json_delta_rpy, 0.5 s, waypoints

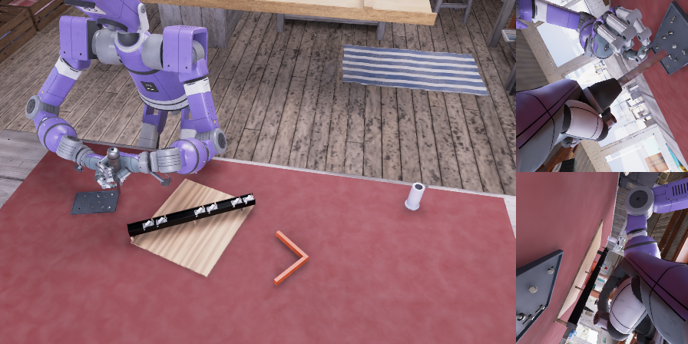R 485 43 79, 79 56 -26, -58 82 0, 0, tips 17 39 107, 19 51 108, 7 44 64, -10 42 57. L 561 53 195, 79 -59 -14, 59 80 -6, 0, tips 36 -64 103, 20 -35 72, 5 -34 71, -9 -30 67. Base. Camera 1317 710 1082, -70 -15 -70, -21 98 -1

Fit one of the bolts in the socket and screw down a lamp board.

{"right": {"position": {"x": -0.5, "y": 0.1, "z": 0.1}, "thumb": {"thumb_x": 0.3, "thumb_y": 3.5, "thumb_z": -1.6}, "index": {"index_x": 1.0, "index_y": -5.0, "index_z": -3.9}, "middle": {"middle_x": 0.0, "middle_y": 0.2, "middle_z": 0.5}, "ring": {"ring_x": 0.0, "ring_y": 0.0, "ring_z": -0.1}}, "left": {"position": {"x": -15.3, "y": -31.8, "z": 24.0}, "rotation": {"roll": 8.8, "pitch": 0.8, "yaw": 6.9}, "thumb": {"thumb_x": -2.9, "thumb_y": -9.7, "thumb_z": -6.3}, "index": {"index_x": 1.7, "index_y": -8.0, "index_z": -18.0}, "middle": {"middle_x": 0.9, "middle_y": -7.1, "middle_z": -18.0}, "ring": {"ring_x": -1.4, "ring_y": -11.1, "ring_z": -19.9}}}
